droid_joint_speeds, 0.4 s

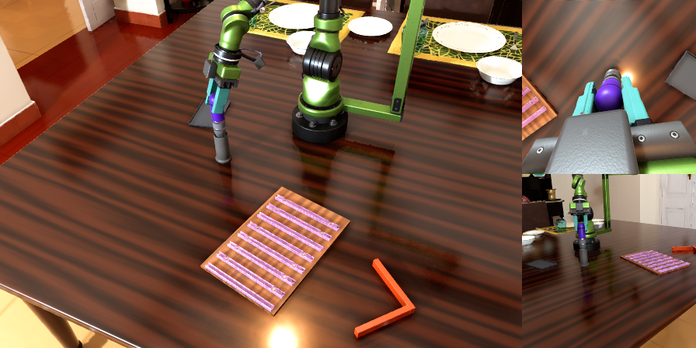R joints 9 -13 -28 132 -23 46 -2, 247 -209 186, 27 -23 -94, -64 -77 0, 35. Camera 1064 321 819, -66 -33 -68, -41 91 -4

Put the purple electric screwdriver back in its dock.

[0.00, -0.01, 0.00, 0.00, -0.01, 0.01, 0.00, 0.42]
